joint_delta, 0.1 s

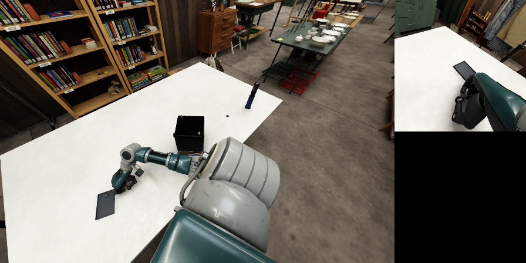R joints 15 18 -16 84 58 -76 -56, 481 -79 5, -11 10 -99, 37 93 5, 13, tips 17 27 106, 18 66 108, 7 44 74, -10 40 66, -21 39 60. Torso joints 760. Base. Head -64 52. Camera 86 -70 714, 27 -55 -79, -90 -44 0

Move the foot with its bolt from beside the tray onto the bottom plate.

R499500500497501502496501t500500500m500500500l500500500
